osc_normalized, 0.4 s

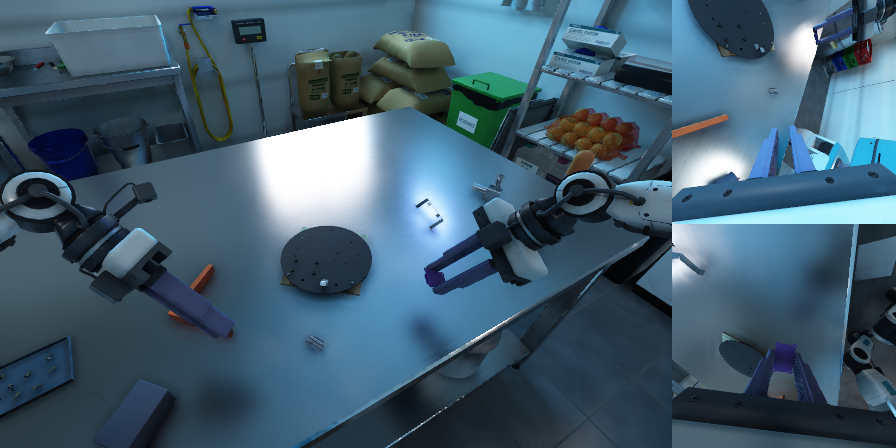R 524 -189 846, 14 55 -82, -97 -11 -23, 33. L 394 169 898, -18 -67 -72, -33 -65 68, 21. Base. Head 0 41. Camera 154 0 1305, 75 0 -66, 0 -100 0

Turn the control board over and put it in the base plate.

[-0.226, 0.386, 0.156, 0.580, 0.219, -0.360, 1.00, 0.132, -0.189, 0.073, -0.380, 0.437, 0.243, 0.68, 0.000, 0.000, 0.000, 0.000, 0.000]
